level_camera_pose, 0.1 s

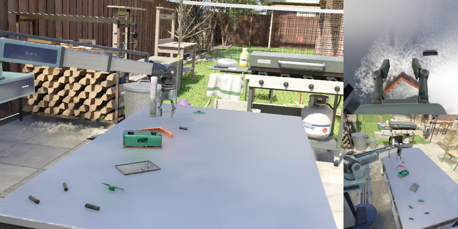R -1 488 2092, 1 100 0, 95 -1 -32, 56. Base. Camera 555, 1 23 97, 100 -5 0
R500622773501600500595499468056 B500500500

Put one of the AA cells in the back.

R502622772
